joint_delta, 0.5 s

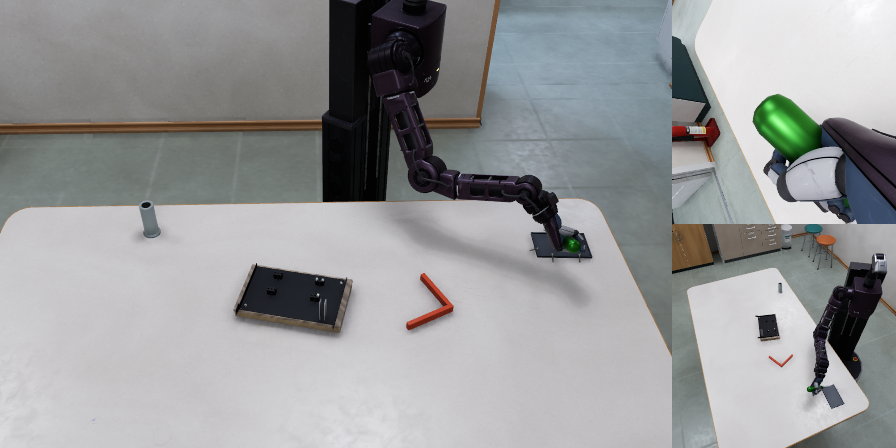R joints 30 17 -14 77 7 -52 150, 680 -220 128, 92 36 -17, 10 -62 -78, 0, tips 30 54 86, 17 31 58, 4 30 58, -8 26 53, -18 26 52. Torso joints 685. Base. Camera 819 -1646 1328, -39 64 -66, 85 53 1

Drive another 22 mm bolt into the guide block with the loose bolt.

R536401498322401669554500t499501498i501508487m500511493r499511494l500508488 B500500500
